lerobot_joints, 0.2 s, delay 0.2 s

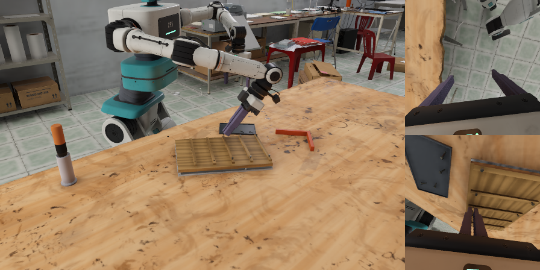R joints 87 17 -108 48 -77 109 1, 481 -257 58, -51 -25 -82, 46 -89 -1, 6. L joints 102 67 -115 121 -93 76 -50, 375 299 61, 0 1 -100, -97 23 0, 116. Torso joints 305. Base. Camera 751 -1279 580, -30 84 -45, 94 34 0
{"right_j1.pos": 87.1, "right_j2.pos": 17.5, "right_j3.pos": -107.9, "right_j4.pos": 47.7, "right_j5.pos": -77.4, "right_j6.pos": 109.0, "right_j7.pos": 1.5, "right_grip.pos": 5, "left_j1.pos": 102.3, "left_j2.pos": 67.3, "left_j3.pos": -114.6, "left_j4.pos": 121.4, "left_j5.pos": -93.2, "left_j6.pos": 76.5, "left_j7.pos": -50.0, "left_grip.pos": 90, "t1.pos": 305.3, "forward.pos": 0.0, "left.pos": 0.0, "turn_left.pos": 0.0}

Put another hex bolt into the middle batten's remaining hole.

{"right_j1.pos": 88.8, "right_j2.pos": 16.4, "right_j3.pos": -113.2, "right_j4.pos": 47.1, "right_j5.pos": -73.0, "right_j6.pos": 106.9, "right_j7.pos": 0.8, "right_grip.pos": 0, "left_j1.pos": 102.7, "left_j2.pos": 67.3, "left_j3.pos": -114.7, "left_j4.pos": 121.5, "left_j5.pos": -92.9, "left_j6.pos": 76.6, "left_j7.pos": -50.0, "left_grip.pos": 90, "t1.pos": 305.1, "forward.pos": 0.0, "left.pos": 0.0, "turn_left.pos": 0.0}
